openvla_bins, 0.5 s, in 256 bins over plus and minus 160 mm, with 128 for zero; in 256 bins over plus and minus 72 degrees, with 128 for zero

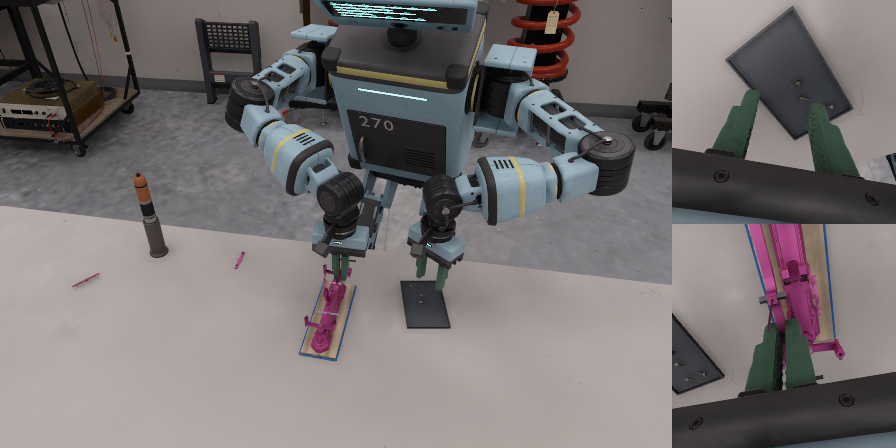R 10 108 1119, 1 80 60, -98 -12 17, 5. L 204 117 1112, 0 80 60, -67 -44 60, 42. Base. Camera 861, 0 -80 -60

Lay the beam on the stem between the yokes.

125 127 129 128 129 128 0 128 128 128 128 128 128 97 128 128 128
